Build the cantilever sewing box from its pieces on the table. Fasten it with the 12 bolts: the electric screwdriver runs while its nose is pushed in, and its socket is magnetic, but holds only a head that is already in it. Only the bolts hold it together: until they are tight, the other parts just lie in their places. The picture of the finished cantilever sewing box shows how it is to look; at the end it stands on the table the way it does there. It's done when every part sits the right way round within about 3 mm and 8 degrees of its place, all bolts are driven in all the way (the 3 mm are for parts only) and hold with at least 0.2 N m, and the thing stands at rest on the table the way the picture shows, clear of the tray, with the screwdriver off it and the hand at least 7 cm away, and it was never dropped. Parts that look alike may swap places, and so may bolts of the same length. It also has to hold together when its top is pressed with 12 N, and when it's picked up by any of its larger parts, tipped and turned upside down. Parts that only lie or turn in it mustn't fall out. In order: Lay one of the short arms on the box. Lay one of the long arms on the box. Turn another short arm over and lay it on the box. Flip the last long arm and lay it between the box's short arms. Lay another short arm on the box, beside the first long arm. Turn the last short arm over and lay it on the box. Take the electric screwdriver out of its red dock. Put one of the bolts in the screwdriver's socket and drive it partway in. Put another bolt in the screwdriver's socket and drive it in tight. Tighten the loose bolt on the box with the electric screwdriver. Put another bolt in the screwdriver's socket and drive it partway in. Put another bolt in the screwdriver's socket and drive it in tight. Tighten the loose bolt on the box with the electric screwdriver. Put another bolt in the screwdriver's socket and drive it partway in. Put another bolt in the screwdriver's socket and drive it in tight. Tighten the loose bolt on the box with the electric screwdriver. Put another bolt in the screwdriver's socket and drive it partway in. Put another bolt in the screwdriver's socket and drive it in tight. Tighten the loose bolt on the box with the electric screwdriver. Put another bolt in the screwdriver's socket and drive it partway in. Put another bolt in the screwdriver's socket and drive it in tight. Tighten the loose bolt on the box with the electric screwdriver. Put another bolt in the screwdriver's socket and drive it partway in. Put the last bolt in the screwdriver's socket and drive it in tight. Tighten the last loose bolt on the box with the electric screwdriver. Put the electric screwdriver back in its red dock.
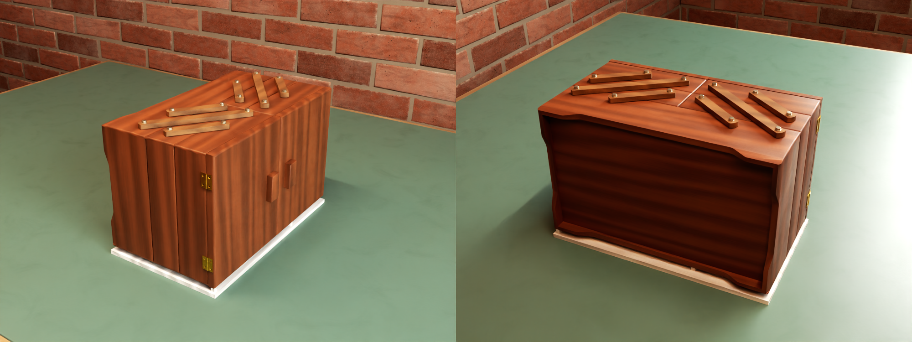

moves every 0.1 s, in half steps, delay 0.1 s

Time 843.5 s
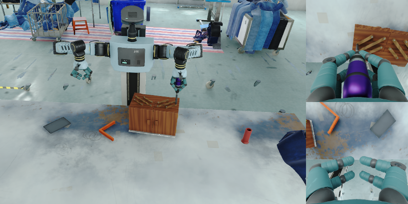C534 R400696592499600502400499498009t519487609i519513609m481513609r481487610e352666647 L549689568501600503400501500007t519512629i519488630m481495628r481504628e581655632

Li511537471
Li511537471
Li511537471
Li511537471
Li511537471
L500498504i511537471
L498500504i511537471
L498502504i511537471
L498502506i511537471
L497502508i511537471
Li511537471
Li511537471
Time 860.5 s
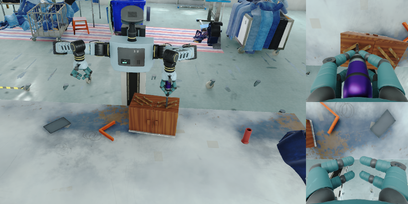C534 R399696592499600502400499498009t519487609i519513609m481513609r481487610e352666647 L534690560501600503400501500006t519511629i519489630m481495628r481505628e570654623

L502508502i513538468m501528479r501470477
Li513538469m501528479r501470477
Li513538469m501528479r501470477
L502508502i513538469m501528479r501470477
Li513538469m501528479r501470477
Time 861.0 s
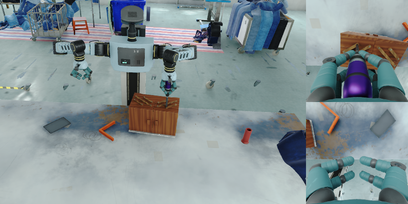C534 R399696592499600502400499498009t519487609i519513609m481513609r481487610e352666647 L534690560501600502400501500006t519511629i519489630m481495628r481505628e570654623

L502510502i513538469m501528479r501470477
Li513538469m501528479r501470477
Li513538469m501528479r501470477
L502512502i513538469m501528479r501470477
Li513538469m501528479r501470477
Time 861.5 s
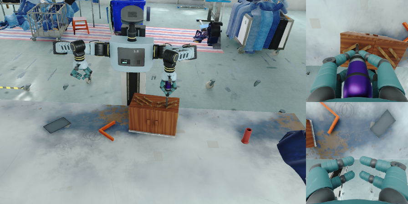C534 R399696592499600502400499498009t519487609i519513609m481513609r481487610e352666647 L534690560501600502400501500006t519511629i519489630m481495628r481505628e571654623

Li513538469m501528479r501470477
Li513538469m501528479r501470477
Li513538469m501528479r501470477
Li513538469m501528479r501470477
Li513538469m501528479r501470477
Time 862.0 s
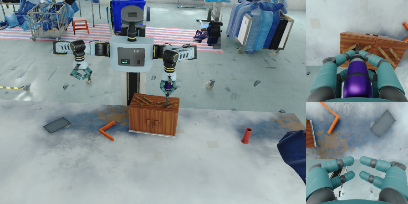C534 R399696592499600502400499498009t519487609i519513609m481513609r481487610e352666647 L534691560501600502400501500006t519511629i519489630m481495628r481505628e571654623

Li513538469m501528479r501470477
Li513538469m501528479r501470477
Li513538469m501528479r501470477
Li513538469m501528479r501470477
Li513538469m501528479r501470477
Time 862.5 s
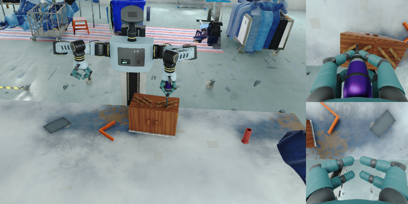C534 R399696592499600502400499498009t519487609i519513609m481513609r481487610e352666647 L534691560501600502400501500006t519511629i519489630m481495628r481505628e571654623

Li513538469m501528479r501470477
Li513538469m501528479r501470477
Li513538469m501528479r501470477
Li513538469m501528479r501470477
Li513538469m501528479r501470477
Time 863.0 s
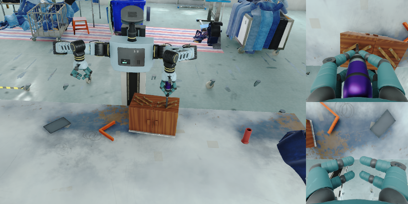C534 R399696592499600502400499498009t519487609i519513609m481513609r481487610e352666647 L534691560501600502400501500006t519511629i519489630m481495628r481505628e571654623

Li513538469m501528479r501470477
Li513538468m502528478
Li513538468m502528478r500470478
Li513538468m502528478
Li513538468m502528478
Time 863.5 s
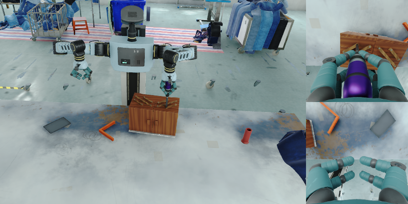C534 R399696592499600502400499498009t519487609i519513609m481513609r481487610e352666647 L534691560501600502400501500006t519511629i519489630m481495628r481505628e571654623

Li513538468m502528478
Li513538468m502528478
Li513538468m502528478
Li513538468m502528478
Li513538468m502528478
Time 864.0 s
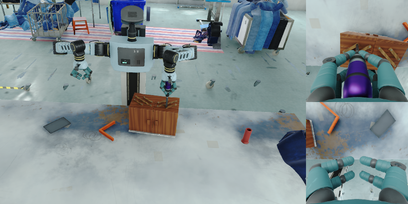C534 R399696592499600502400499498009t519487609i519513609m481513609r481487610e352666647 L534691560501600502400501500006t519511629i519489630m481495628r481505628e571654623

Li513538468m502528478
L500502502i513538468m502528478
L500492502i513538468m502528478
L502482504i513538468m502528478
L502470506i513538468m502528478
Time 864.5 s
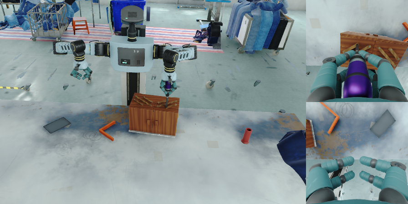C534 R400696592499600502400499498009t519487609i519513609m481513609r481487610e352666647 L534690560501600503400501500006t519511629i519489630m481495628r481505628e570654623

L503460508i513538468m502528478
L501454510i513538468m502528478
L501464510i513538468m502528478
Li513538468m502528478
Li513538468m502528478
